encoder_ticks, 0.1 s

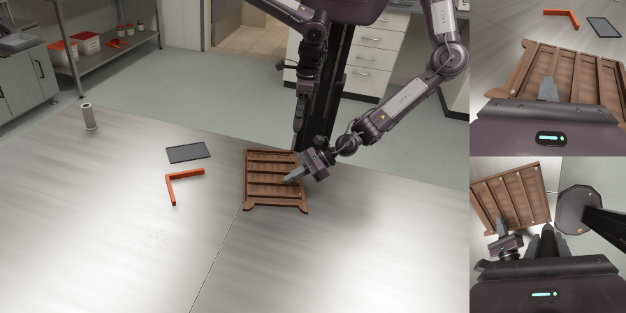R joints 83 20 -114 116 -69 -17 84, 309 -52 951, 0 -2 -100, -99 -16 0, 31. L joints 39 24 -97 64 4 7 -130, 489 -32 795, 40 -72 -56, -87 -49 0, 0. Torso joints 877. Base. Camera 1320 39 1490, -76 -23 -60, -32 95 4
2997,2276,754,3363,1261,1858,3008,31,2494,2324,944,2775,2098,2123,570,0,877,0,0,2048

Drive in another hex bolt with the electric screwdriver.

2995,2282,751,3360,1267,1857,2999,0,2493,2317,940,2759,2085,2118,572,0,876,0,0,2048
